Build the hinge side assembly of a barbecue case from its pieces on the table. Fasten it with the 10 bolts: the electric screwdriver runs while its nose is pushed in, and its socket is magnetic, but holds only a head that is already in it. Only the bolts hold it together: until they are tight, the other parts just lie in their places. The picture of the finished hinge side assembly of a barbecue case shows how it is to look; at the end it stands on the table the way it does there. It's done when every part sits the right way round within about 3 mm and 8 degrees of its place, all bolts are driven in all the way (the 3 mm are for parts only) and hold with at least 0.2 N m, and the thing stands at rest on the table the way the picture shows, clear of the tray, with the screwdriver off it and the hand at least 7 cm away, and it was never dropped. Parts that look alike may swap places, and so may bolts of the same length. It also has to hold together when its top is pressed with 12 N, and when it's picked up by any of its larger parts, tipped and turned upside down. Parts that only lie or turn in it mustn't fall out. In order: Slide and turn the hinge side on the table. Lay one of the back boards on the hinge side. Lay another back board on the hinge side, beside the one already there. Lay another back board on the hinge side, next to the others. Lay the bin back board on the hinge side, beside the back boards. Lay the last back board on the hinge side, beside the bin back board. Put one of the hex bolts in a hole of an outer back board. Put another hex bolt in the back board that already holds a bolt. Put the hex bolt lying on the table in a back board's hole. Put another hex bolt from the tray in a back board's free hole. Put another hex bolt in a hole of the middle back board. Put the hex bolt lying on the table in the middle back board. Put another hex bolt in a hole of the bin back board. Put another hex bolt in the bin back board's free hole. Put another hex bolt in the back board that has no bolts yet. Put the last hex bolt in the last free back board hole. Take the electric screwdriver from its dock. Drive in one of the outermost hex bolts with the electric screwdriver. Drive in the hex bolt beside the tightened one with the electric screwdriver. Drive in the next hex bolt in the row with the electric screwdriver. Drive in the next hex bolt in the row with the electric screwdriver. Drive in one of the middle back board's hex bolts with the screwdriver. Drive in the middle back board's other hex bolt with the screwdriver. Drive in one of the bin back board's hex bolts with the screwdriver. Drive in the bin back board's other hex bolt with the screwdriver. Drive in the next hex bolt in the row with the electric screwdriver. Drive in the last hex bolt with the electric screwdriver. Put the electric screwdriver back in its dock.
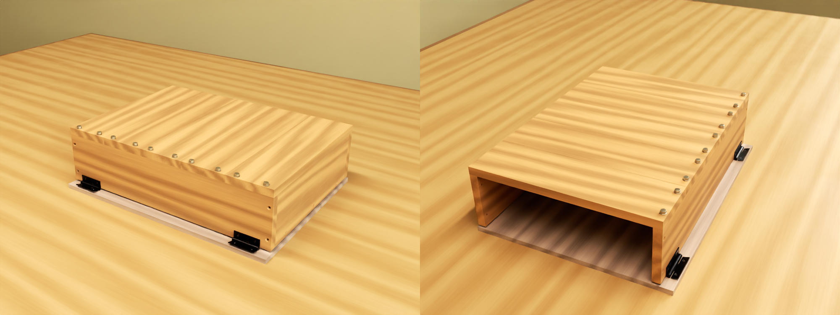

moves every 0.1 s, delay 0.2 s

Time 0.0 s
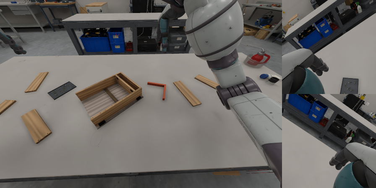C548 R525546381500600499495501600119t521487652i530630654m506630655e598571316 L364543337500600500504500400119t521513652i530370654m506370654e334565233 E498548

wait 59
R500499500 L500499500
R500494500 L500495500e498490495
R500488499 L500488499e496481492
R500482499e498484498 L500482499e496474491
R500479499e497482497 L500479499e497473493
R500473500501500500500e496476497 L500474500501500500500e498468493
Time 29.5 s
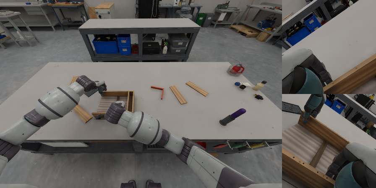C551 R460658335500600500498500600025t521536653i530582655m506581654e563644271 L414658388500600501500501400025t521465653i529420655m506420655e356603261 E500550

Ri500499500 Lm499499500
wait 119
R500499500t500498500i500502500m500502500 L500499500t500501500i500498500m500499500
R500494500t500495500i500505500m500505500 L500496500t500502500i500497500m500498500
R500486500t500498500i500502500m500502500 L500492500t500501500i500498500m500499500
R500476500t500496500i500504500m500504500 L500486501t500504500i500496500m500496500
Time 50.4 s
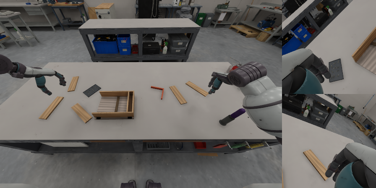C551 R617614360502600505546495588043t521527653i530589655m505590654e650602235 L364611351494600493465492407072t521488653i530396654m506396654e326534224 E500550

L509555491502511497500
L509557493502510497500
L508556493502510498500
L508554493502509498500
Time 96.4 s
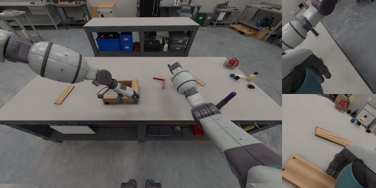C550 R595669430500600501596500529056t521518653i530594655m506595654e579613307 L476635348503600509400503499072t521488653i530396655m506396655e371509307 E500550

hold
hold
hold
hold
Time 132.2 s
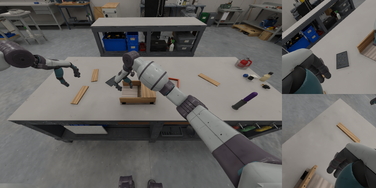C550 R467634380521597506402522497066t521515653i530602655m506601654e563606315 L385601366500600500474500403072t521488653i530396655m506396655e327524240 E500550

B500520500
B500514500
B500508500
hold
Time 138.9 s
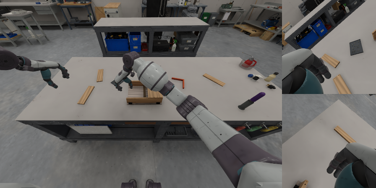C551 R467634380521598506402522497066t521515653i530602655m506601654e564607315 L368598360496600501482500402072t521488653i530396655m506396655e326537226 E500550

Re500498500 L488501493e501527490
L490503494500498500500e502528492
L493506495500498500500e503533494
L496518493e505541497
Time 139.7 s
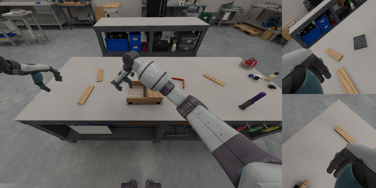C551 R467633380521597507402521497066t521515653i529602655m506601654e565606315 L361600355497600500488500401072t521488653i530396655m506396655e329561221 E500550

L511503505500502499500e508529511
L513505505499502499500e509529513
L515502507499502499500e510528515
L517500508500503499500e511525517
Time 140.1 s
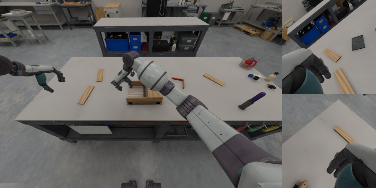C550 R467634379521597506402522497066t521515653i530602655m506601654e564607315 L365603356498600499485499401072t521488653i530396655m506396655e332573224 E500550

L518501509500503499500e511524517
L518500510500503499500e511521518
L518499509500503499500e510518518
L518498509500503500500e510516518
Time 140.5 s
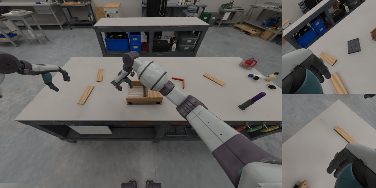C551 R467634380521597506402522497066t521515653i530602655m506601654e564606315 L372603359500600499482499402072t521488653i530396655m506396655e336583232 E500550

L517497508500503500500e510515517
L516495508501503500500
L514497507501503500500e508510514
L512498506
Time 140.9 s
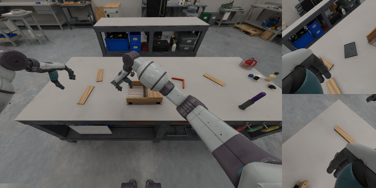C551 R467634380521597506402522497066t521515653i530602655m506601654e564606315 L379602363500600499478499403072t521488653i530396655m506396655e340589238 E500550

L510497505500502500500e507508512
L508497504
L506499503
hold
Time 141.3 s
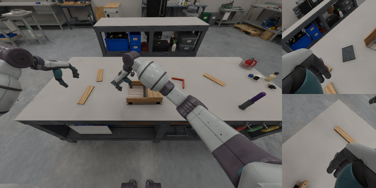C551 R467634380521597506402522497066t521515653i529602655m506601654e564606315 L384601366500600500474500403072t521488653i530396655m506396655e342592243 E500550

hold
hold
L500500500
hold
hold
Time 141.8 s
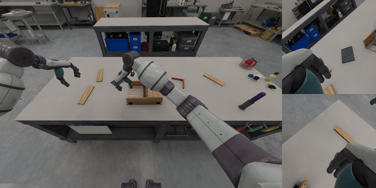C551 R467634380521598506402522497066t521515653i530602655m506601654e564606315 L385601366500600500474500403072t521488653i530396655m506396655e343592244 E500550

hold
R501500500
R507498500500502500500 L499503501500498500500
R515496499500505501500 L497506504500494500500
R528493498501509502500 L495512507500489500500
R538491498501511502500 L494517509500485500500
R546489498501513502500 L493521510500482500500
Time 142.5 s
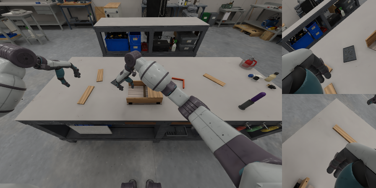C551 R473632379521598505402520504066t521515653i530602655m506601654e570608313 L384603368500600500482500402072t521488653i530396655m506396655e344594244 E500550

R548487498500514503500 L492521511501481501500
R549487499500515503500 L491522512501481501500
R549487499500515502500 L491522512500481501500
R549487499501515502500 L492522512500480501500
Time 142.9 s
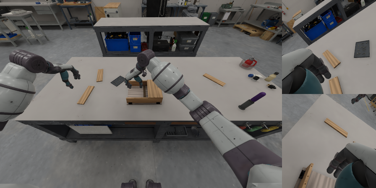C551 R491627379517598503404516523066t521515653i530602655m506601654e586610306 L380612372501600500508500400072t521488653i530396655m506396655e347599245 E500550

R550487498501515502500 L492521513500480501500
R550487498501515502500 L492521512501480501500
R549487498500515502500 L491521512501480501500
R548487498500515502500 L491522512500481501500
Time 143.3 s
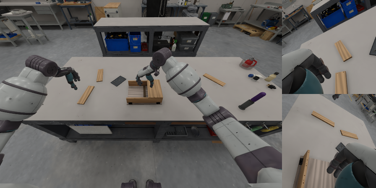C551 R512622378515599501411513543066t521515653i530602655m506601654e601611298 L377620377501600500535500406072t521488653i530396655m506396655e352605249 E500550

R548487498501515502500 L492522513500481501500
R549487499501515502500 L491522513500480502500
R549488498501514502500 L492523511500480502500
R549487498501514502500 L492522512500480501500
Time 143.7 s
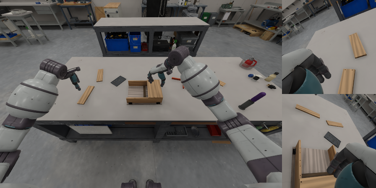C551 R531616377511599499422509562066t521515653i530602655m506601654e615610289 L373629382501600500559500419072t521488653i530396655m506396655e359611254 E500550

R548487498501515503500 L492522512500480501500
R549486498500515503500 L492523512500481501500
R549487498500515502500 L491522512500481501500
R549487498501515502500 L491522512500480501500
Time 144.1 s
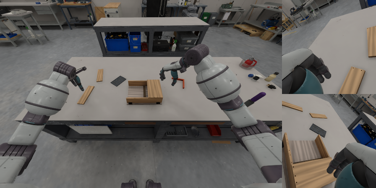C551 R551611376506600499436505577066t521515653i530602655m506601654e626608279 L370638386501600500579500438072t521488653i530396655m506396655e367616261 E500550

R548488498501515502500 L491522512500480502500
R548488498501515502500e520494478 L492522513500480502500
R548488498501514502500 L491522513500481501500
R547489498501514502500 L492521512500481501500
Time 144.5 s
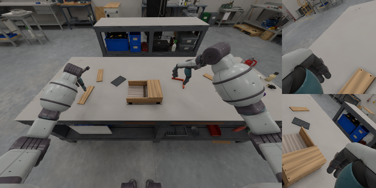C550 R571605376503600499454502589066t521515653i529602655m506601654e636604270 L366647391500600500593500462072t521488653i530396655m506396655e376620269 E500550

R543489498501513502500 L492519511500483501500
R533491498500510501500 L494515508500487501500
R523494498500507501500 L495510505500491501500
R511496499 L498505503500495501500
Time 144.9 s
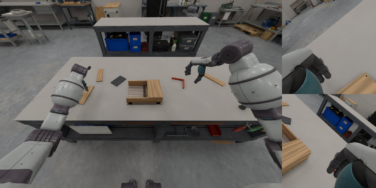C551 R588601375499600499470500595066t521515653i529602655m506601654e642601262 L363655396500600500599500485072t521488653i530396655m506396655e384620277 E500550

hold
hold
hold
hold
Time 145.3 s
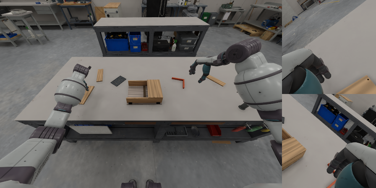C551 R591600375499600500473500596066t521515653i530602655m506601654e644600261 L362656396499600500599501489072t521488653i530396655m506396655e386620279 E500550

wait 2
L500501500
hold
L500502499t500499500m500501500
L502507497
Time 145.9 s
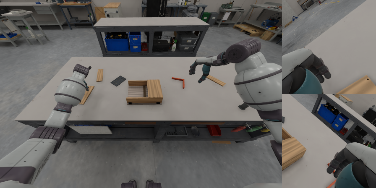C551 R591600375499600500473500596066t521515653i529602655m506601654e644600261 L362656396499600500599501489072t521488653i530396655m506396655e386620279 E500550

L505515495500501500500
L507523493e500507490
L507526493500501500500
L504522495
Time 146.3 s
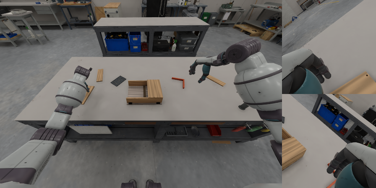C551 R591600375499600500473500596066t521515653i529602655m506601654e644600261 L364661395499600500599501488071t521488653i530396655m506396655e386622276 E500550

L502514498
L500506500
hold
L500500500
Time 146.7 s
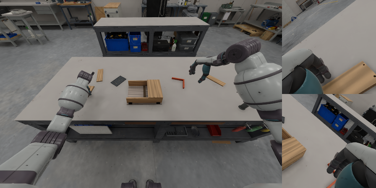C551 R591600375499600500473500596066t521515653i530602655m506601654e644600261 L365668393499600500599501488071t521488653i530396655m506396655e387624274 E500550

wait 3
L500501500
L500502500t500499500i500501500m500501500
Lt500495500i500504500m500505500
hold
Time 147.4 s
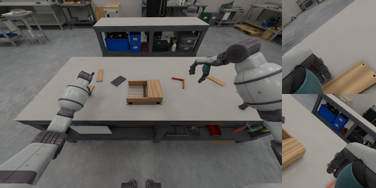C551 R591600375499600500473500596066t521515653i530602655m506601654e644600261 L365668393499600500599501488071t521488653i530396655m506397655e387624274 E500550

Lt500495500i500505500m500505500
Lt500496500i500505500m500505500
Lt500496500i500505500m500506500
Lt500501500i500505500m500506500
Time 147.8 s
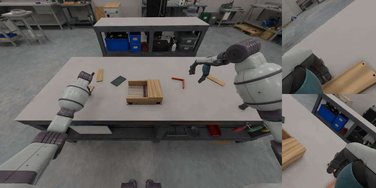C551 R591600375499600500473500596066t521515653i529602655m506601654e644600261 L365668393499600500599501488060t521483653i530402655m506403655e387624274 E500550

Li500501500m500500499
L500501500t500495500i500502500m500501499
L500502500t501489499i500504499m500502499
L500502500t501485498i500507499m500505499
hold
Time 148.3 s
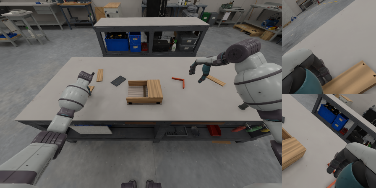C551 R591600375499600500473500596066t521515653i530602655m506601654e644600261 L365669393499600500599501488058t521483653i530405655m506405654e387624274 E500550

Lt501486498i500508499m500506499
L499502500t501486499
L499503500
hold
L500502500
hold
Lt501487498i500507499m500505499
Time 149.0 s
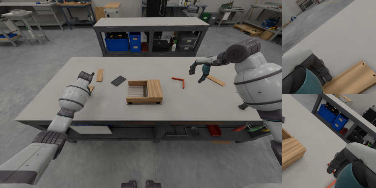C550 R591600375499600500473500596066t521515653i530602655m506601654e644600261 L365669393499600500599501488055t521481653i530406654m506406654e387624275 E500550

Lt500492500i500504500m500503500
Lt500494500i500503500
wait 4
Le554529502
hold
Lt501492499i500503499m500503499
Lt501494499i500505499
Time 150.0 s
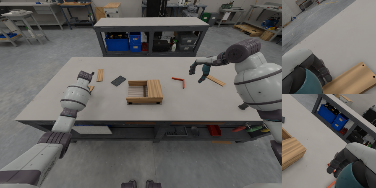C550 R591600375499600500473500596066t521515653i530602655m506601654e644600261 L365668394500600501599500488053t521479653i530406655m506406655e399631276 E500550

L500504499t500495499
hold
hold
L501504499
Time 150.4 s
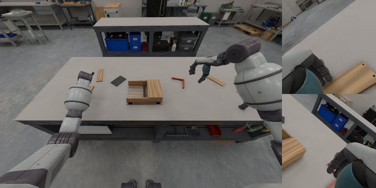C550 R591600375499600500473500596066t521515653i530602655m506601654e644600261 L365668394499600501599501488052t521479653i530407654m506406654e401631276 E500550

hold
Le506503499
hold
hold
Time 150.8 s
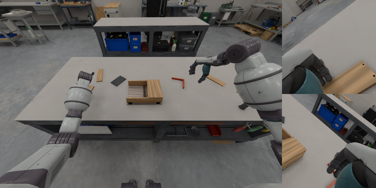C550 R591600375499600500473500596066t521515653i530602655m506601654e644600261 L365668394499600501599501488052t521479653i530407654m506406654e401632276 E500550

L501503499
hold
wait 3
Le505502500
Lt499495500
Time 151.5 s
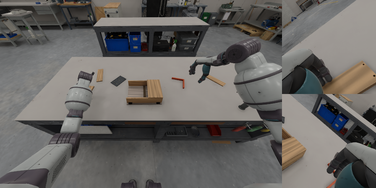C550 R591600375499600500473500596066t521515653i530602655m506601654e644600261 L365668394499600500599501488051t522478653i530407654m506407654e402632276 E500550

hold
hold
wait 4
Le505503500
hold
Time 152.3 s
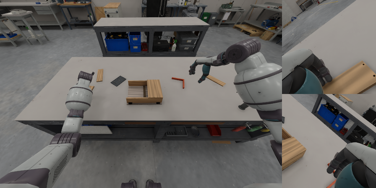C550 R591600375499600500473500596066t521515653i530602655m506601654e644600261 L365668394499600500599501488051t521478653i530407654m506407654e403632276 E500550

Li500503500
L501504499500501500500
L503503498500503500500m500503500
L505503496500506500500
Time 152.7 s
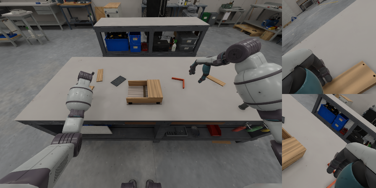C550 R591600375499600500473500596066t521515653i530602655m506601654e644600261 L365668393499600501599501488050t521478653i530408654m506407654e404633276 E500550

L509504494500509500500t500495499i500504500m500504500
L514504491499513499500i500504500m500505500
L517504489499516499500t501496500i500505500
L519503488500519499500t500497500m500504499
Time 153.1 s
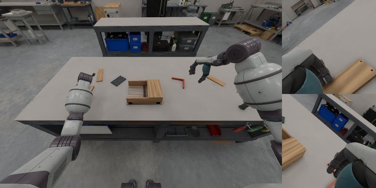C550 R591600375499600500473500596066t521515653i530602655m506601654e644600261 L368667391498600501597502476045t522473653i530407655m506408655e402635271 E500550

L520504487500520499500t500496500i500507499
L520504486499520499500t499496499
L520504486499520499500t499495499i500508499m500504499
L520503486500520499500t499494499i500509499
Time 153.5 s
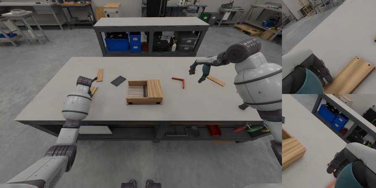C550 R591600375499600500473500596066t521515653i530602655m506601654e644600261 L375667387498600501587502451044t524472653i530407655m506409655e398638260 E500550

L520503486500520499500t499493499m500505499
L520503486499520499500t499492499i500510498
L520503487499520499500
L520503487499521499500
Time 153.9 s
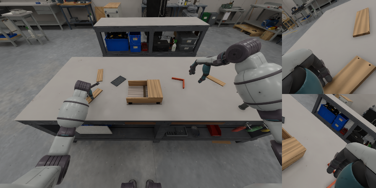C550 R591600375499600500473500596066t521515653i530602655m506601654e644600261 L383667382499600502571502430043t523472653i530408655m505409655e393640250 E500550

L520503486500521499500
L520503486500520499500
L520503486500520499500
L520503486500520499500
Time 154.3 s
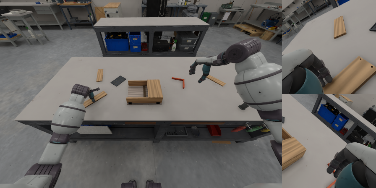C551 R591600375499600500473500596066t521515653i530602655m506601654e644600261 L391667377499600501549502413042t521472653i530409655m505410655e387638241 E500550

L520503486500520499500
L520504486499520499500
L520503487499520499500
L520503487500520499500
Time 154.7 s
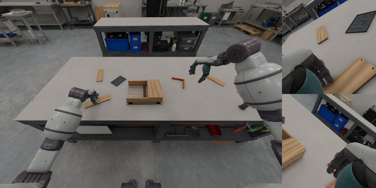C550 R591600375499600500473500596066t521515653i530602655m506601654e644600261 L399667371499600501520501402042t521472653i530410654m505410655e380635235 E500550

L520504486500520499500
L519504486500520499500
L520503486500520499500
L520503486499521499500
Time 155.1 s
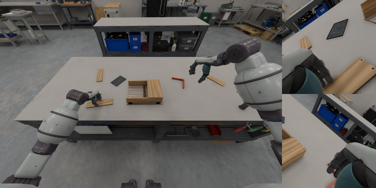C550 R591600375499600500473500596066t521515653i530602655m506601654e644600261 L405667367499600501497501400042t521472653i530410654m505410655e373631231 E500550

L520504486499521499500
L520504487500520498500
L520504486500520498500
L520504486499520499500
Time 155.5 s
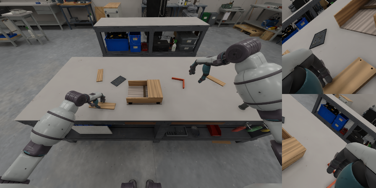C551 R591600375499600500473500596066t521515653i530602655m506601654e644600261 L413667362500600501469501405042t521473653i530410654m505410655e366626230 E500550

L521504486499521499500
L521504486499521499500
L520504485499521499500
L520503485499520499500m501503499
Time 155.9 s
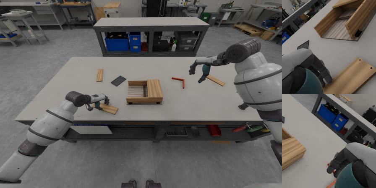C550 R591600375499600500473500596066t521515653i530602655m506601654e644600261 L421667356500600501445501417043t522473653i530410654m505411655e361621232 E500550

L520503486499520499500
L520504486499521499500
L519504486499521499500
L520504486499521499500
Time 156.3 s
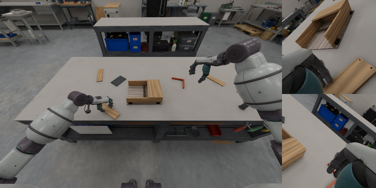C550 R591600375499600500473500596066t521515653i530602655m506601654e644600261 L428667351500600501424501435043t522473653i530410654m506411655e359617235 E500550

L520504486499521499500
L520504485499521499500
L519504485499520499500i500506499
L520504485499520499500
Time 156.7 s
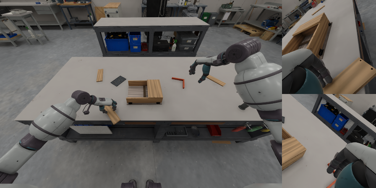C550 R591600375499600500473500596066t521515653i530602655m506601654e644600261 L436667346500600501409501458043t520474653i530411654m506411654e358616239 E500550

L520504485499520499500
L519504486499520499500
L517504488499518500500
L515504489499515500500
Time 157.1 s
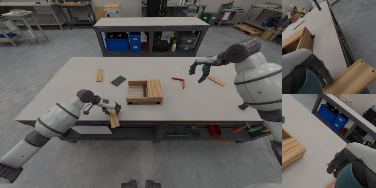C550 R591600375499600500473500596066t521515653i530602655m506601654e644600261 L443667341501600501401501484042t518474653i530412654m506411654e360616244 E500550

L512504491499510499500
L508503494499507499500
hold
hold
